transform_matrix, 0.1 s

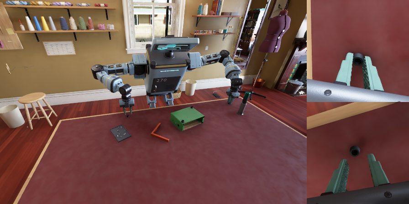R 318 -390 42, 1 0 -100, 3 100 0, 36. L 325 568 17, -1 -1 -100, 100 -3 -1, 19. Base. Camera 1260 -399 688, -84 20 -51, 23 97 0
right matrix: -0.999 0.034 0.007 0.318 0.034 0.999 -0.002 -0.390 -0.007 -0.002 -1.000 0.042; gripper: 0.036
left matrix: 0.026 1.000 -0.007 0.325 1.000 -0.026 -0.005 0.568 -0.006 -0.007 -1.000 0.017; gripper: 0.019
base: 0.000 0.000 0.000

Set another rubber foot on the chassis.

right matrix: -0.999 0.035 0.006 0.318 0.035 0.999 -0.001 -0.390 -0.006 -0.001 -1.000 0.042
left matrix: 0.027 1.000 -0.006 0.325 1.000 -0.027 -0.005 0.567 -0.005 -0.006 -1.000 0.023; gripper: 0.017
